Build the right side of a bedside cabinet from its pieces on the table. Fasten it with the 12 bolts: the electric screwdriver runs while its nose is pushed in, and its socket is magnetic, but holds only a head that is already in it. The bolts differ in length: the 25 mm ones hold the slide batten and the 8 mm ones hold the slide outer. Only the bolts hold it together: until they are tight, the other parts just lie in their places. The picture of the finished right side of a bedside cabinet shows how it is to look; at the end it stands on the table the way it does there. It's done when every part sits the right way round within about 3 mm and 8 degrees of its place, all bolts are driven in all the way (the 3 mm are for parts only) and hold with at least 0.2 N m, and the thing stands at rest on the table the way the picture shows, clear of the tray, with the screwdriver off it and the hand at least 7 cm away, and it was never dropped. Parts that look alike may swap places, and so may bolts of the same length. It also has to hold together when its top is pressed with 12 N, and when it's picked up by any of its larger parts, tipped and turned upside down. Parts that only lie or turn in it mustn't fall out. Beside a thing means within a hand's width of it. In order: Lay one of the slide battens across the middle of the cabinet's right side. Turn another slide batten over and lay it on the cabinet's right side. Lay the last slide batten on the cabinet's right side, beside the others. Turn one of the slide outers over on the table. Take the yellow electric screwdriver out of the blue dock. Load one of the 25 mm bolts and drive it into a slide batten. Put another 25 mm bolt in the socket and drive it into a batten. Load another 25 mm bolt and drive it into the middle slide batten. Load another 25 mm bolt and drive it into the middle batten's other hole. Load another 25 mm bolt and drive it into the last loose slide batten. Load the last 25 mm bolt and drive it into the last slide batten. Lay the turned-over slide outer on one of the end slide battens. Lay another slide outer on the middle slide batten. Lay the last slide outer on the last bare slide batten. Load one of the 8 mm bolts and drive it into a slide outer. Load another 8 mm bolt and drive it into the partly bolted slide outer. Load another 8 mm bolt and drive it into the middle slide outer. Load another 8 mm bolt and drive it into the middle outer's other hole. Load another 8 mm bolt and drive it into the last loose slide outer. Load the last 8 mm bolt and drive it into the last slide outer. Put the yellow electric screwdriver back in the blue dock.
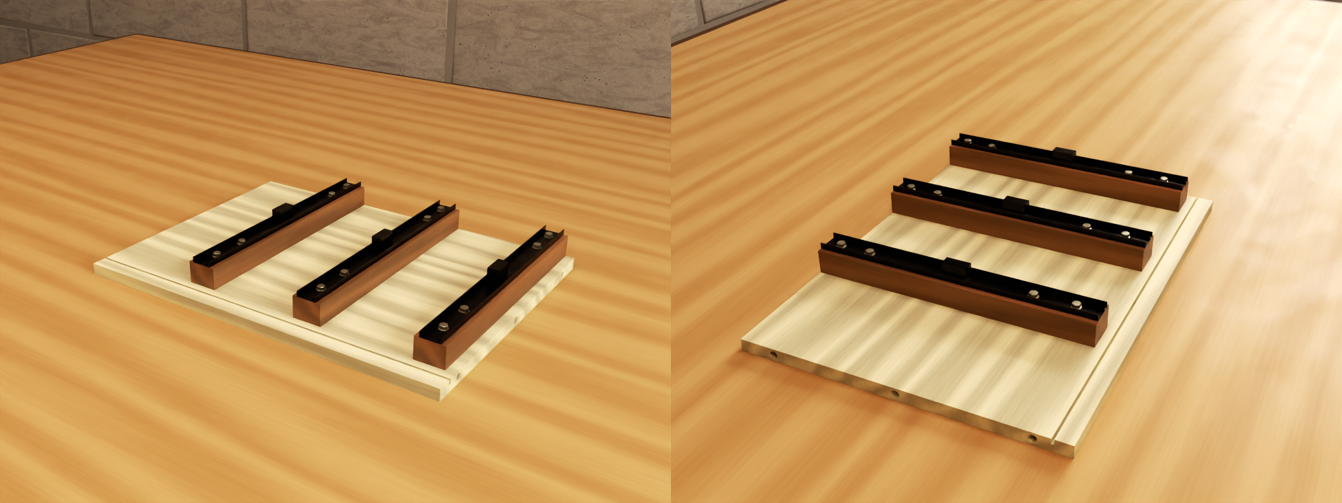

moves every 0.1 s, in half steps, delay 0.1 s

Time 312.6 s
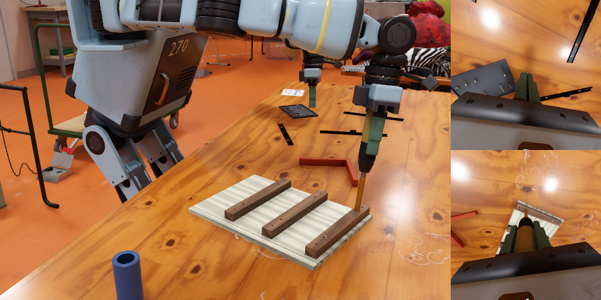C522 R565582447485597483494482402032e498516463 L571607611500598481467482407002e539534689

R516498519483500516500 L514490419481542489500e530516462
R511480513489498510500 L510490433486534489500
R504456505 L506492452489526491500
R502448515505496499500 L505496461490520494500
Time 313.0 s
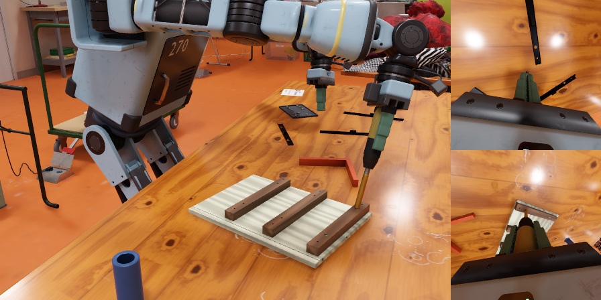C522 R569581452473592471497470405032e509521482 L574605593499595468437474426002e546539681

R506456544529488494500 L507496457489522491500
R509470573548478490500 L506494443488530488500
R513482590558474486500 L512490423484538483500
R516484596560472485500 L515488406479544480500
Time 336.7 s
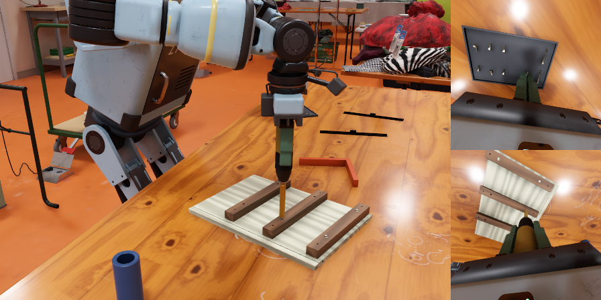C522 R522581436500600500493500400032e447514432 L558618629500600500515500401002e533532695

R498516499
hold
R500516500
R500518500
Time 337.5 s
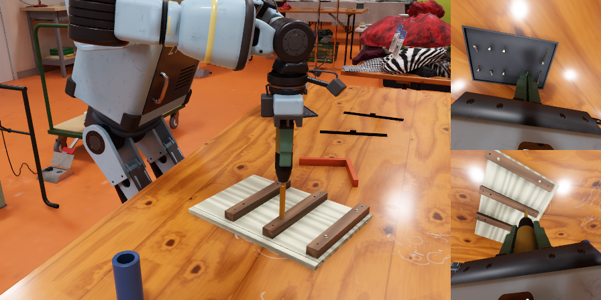C522 R522581436500600500493500400032e447515432 L558618629500600500515500401002e533532695

hold
R498518499
hold
hold
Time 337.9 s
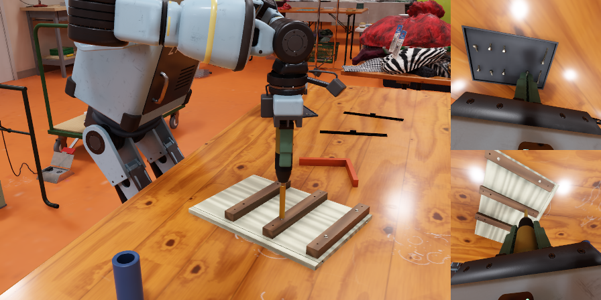C522 R522582436500600500493500400032e446515432 L558618629500600500515500401002e533532695

hold
R498518499
hold
R500518500
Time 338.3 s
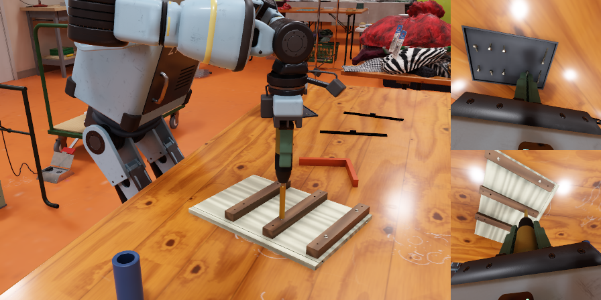C522 R522582436500600500493500400032e446515432 L558618629500600500515500401002e533532695

hold
hold
R498518499
hold
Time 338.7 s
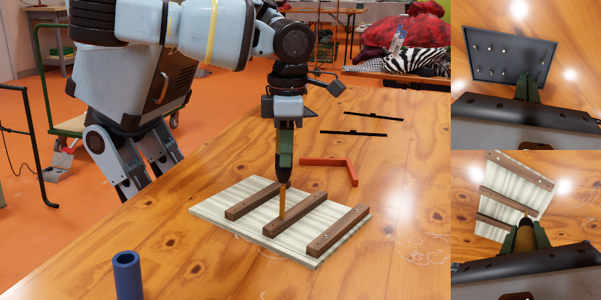C522 R522582436500600500493500400032e447515432 L558618629500600500515500401002e533532695

hold
R498518499
hold
R498518499
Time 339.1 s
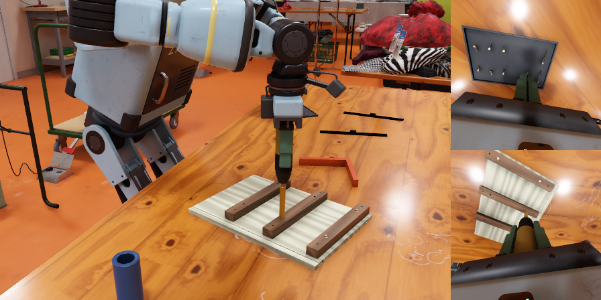C522 R522582436500600500493500400032e446515432 L558618629500600500515500401002e533532695

hold
R498520499
hold
hold
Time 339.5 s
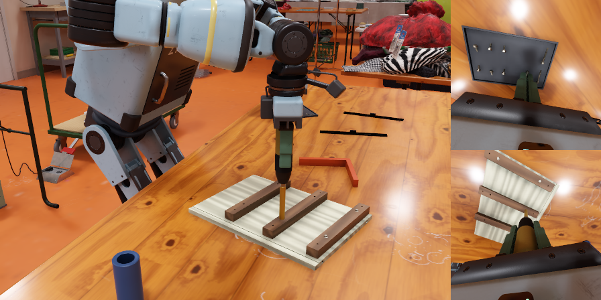C522 R522582436500600500493500400032e446515432 L558618629500600500515500401002e533532695

hold
hold
hold
hold
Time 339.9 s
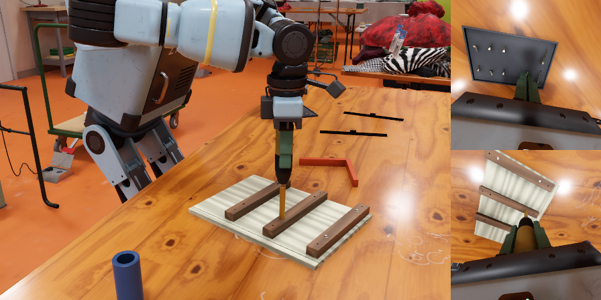C522 R522582436500600500493500400032e446515432 L558618629500600500515500401002e533532695

hold
hold
R500518500
hold
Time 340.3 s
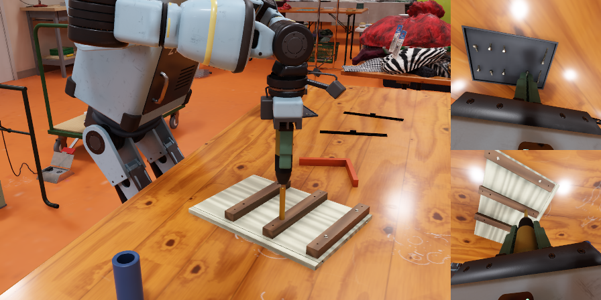C522 R522582436500600500493500400032e446515432 L558618629500600500515500401002e533532695

hold
R498518499
R498520499
hold
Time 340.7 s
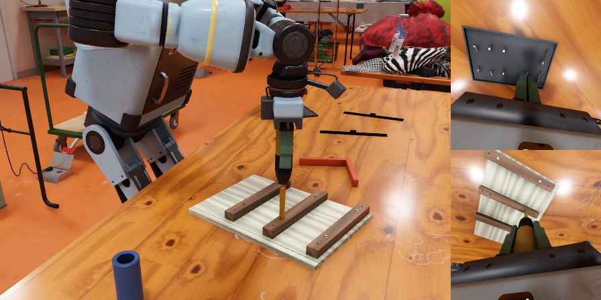C522 R522582436500600500493500400032e447515432 L558618629500600500515500401002e533532695

hold
hold
R498522499
hold
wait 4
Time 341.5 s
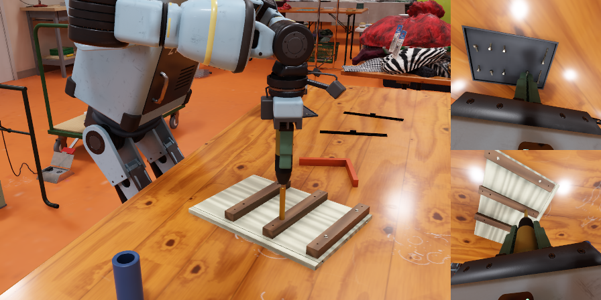C522 R522582436500600500493500400032e447515432 L558618629500600500515500401002e533532695

hold
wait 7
R498514499 L501488498
R498504499 L502474497500502500500
R498496499 L506464487496508500500
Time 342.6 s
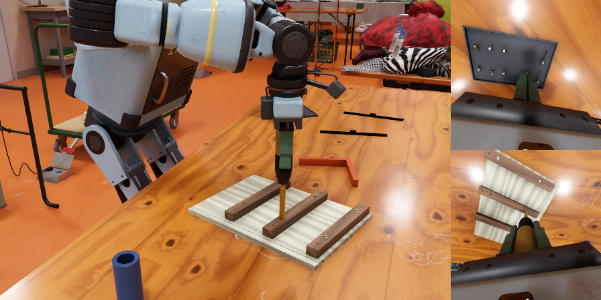C522 R522582436500600500493500400032e446515432 L558616629500600500515500401002e532531695

R499494502 L508462472494516499500
R505496508495500504500 L514470450489530498500
R511498513488500512500 L521484426483544497500
R520498521480500518500 L524492410478552494500
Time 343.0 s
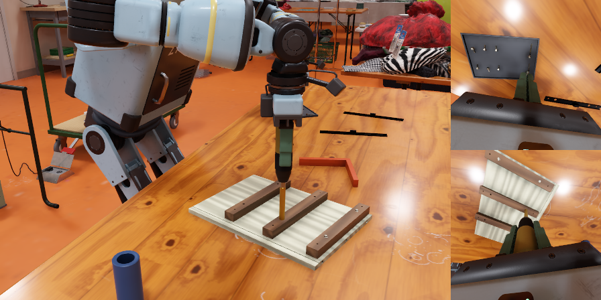C522 R523581437500600499493499400032e447515432 L560610623501600495502495400002e534531694

R527502528475500522500e581484525 L525492401476556493500
R528504531474500524500 L525488401477558491500
R526508530474500524500 L526488403478556489500
R521504524479500520500 L523490416479548488500
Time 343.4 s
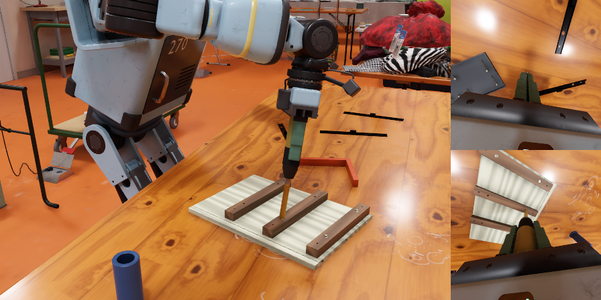C522 R528582443481596479495477403032e468512439 L566607600500597477456479412002e543539683

R513490517486500512500 L519490434483538490500
R505468510 L513494452486530492500
R503450507502498501500 L508496463490522494500
R520450529515492498500 L508494463491520492500
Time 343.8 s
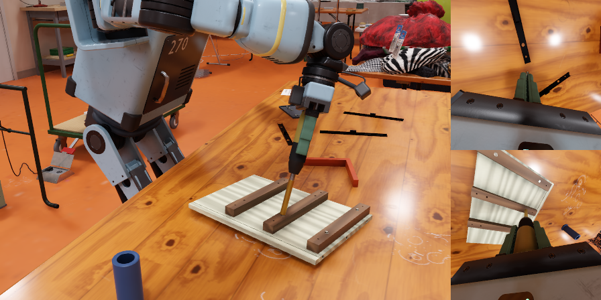C522 R531580446474592470497468405032e473511442 L570605587499594467435474429002e546541678

R542466558532484494500 L512492453488526488500
R559480580543480491500 L517490438485534486500e522510467
R567486590551476489500e533510520 L520488421481542481500
R571486592552476487500 L523486408477548477500
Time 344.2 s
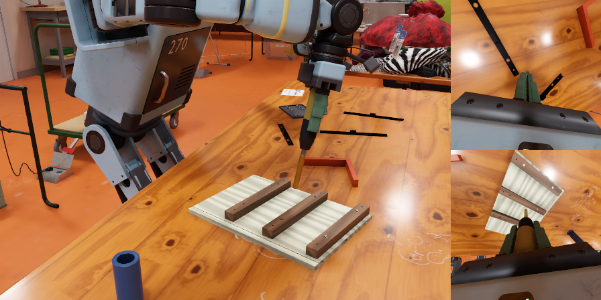C522 R539572457480597488506489401032e476510444 L573603576499591458420474446002e550544672

R574482594553476483500 L524484402474550473500
R572486597551476482500 L523490408477548472500
R573482596550476479500 L522488413479542473500
R575482592551476474500 L520490428481534477500
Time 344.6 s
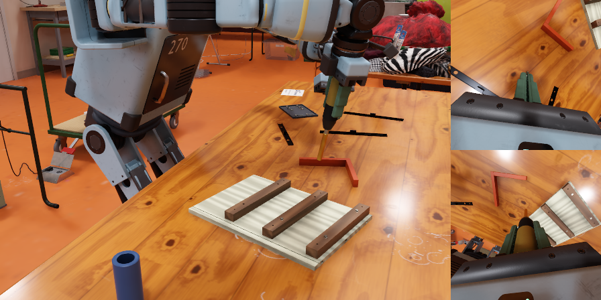C522 R554569477490597523525525406032e484514450 L577601556497583444403485483002e555548660

R576484588548478471500 L514494446485526482500
R571486587545480471500 L510496464491518488500
R567488587544482473500 L505496480495512492500
R552500580535486477500 L502498492498506496500
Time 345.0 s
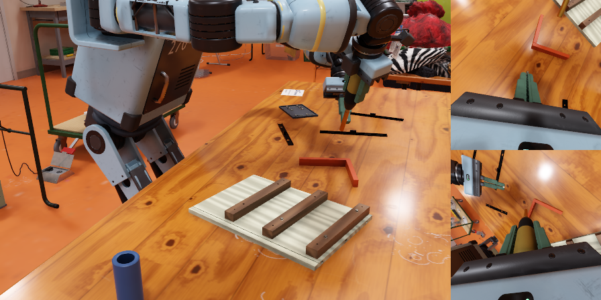C522 R570565496501583555547548426032e493522458 L581599543495577436400498505002e557550651

R533514569524490484500
R516520547 L500502500
R507518527504498498500
R502510513
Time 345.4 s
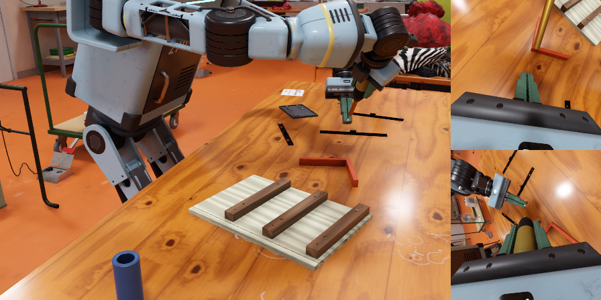C522 R578567511505571570559555440032e499529467 L581599542495576435400500507002e557551650

R500504504
hold
hold
hold
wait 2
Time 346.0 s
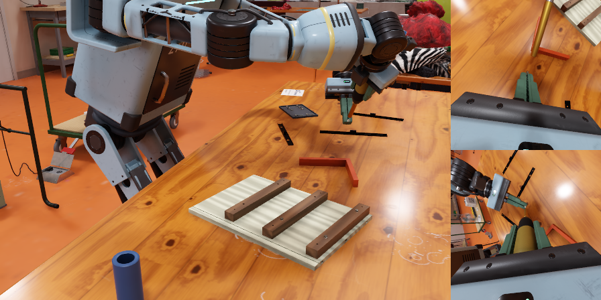C522 R579569513505571570559555441032e499530467 L581599542495576435400500507002e557551650

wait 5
R501500503
R501504510
R504510516
R506514520
R505516519
